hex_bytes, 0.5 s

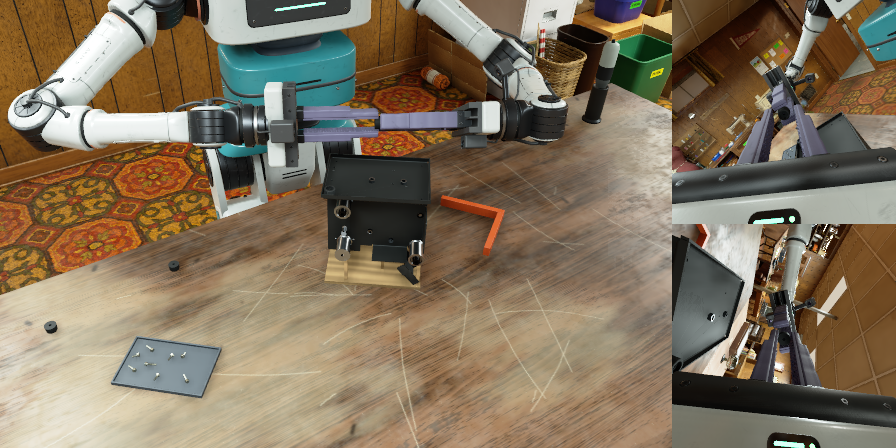R 52 498 880, 100 0 3, -1 -98 22, 19. L 78 498 881, -100 0 -3, -2 56 83, 32. Base. Camera 798, 0 63 78, 100 1 0

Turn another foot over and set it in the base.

8008008008018017E5C0C800800800800800800FF2800800800
